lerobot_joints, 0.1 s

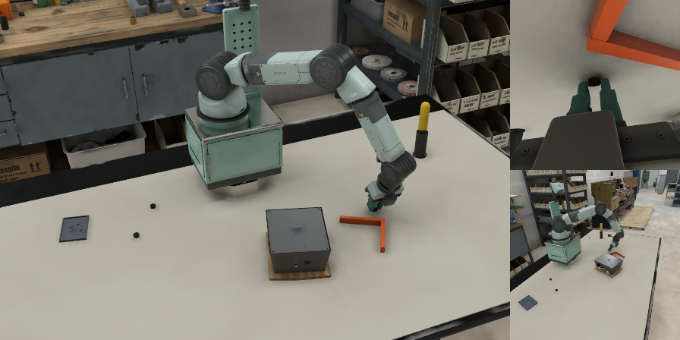R joints -41 69 -1 79 22 56 24, 321 330 23, -47 0 -88, 0 -100 0, 18. Camera 1723 -533 1198, -79 28 -54, 35 94 -3
{"j1.pos": -40.6, "j2.pos": 69.2, "j3.pos": -0.7, "j4.pos": 79.0, "j5.pos": 22.4, "j6.pos": 56.2, "j7.pos": 23.7, "grip.pos": 19}

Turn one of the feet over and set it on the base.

{"j1.pos": -48.2, "j2.pos": 61.9, "j3.pos": -4.6, "j4.pos": 93.2, "j5.pos": 21.7, "j6.pos": 35.0, "j7.pos": 26.8, "grip.pos": 15}
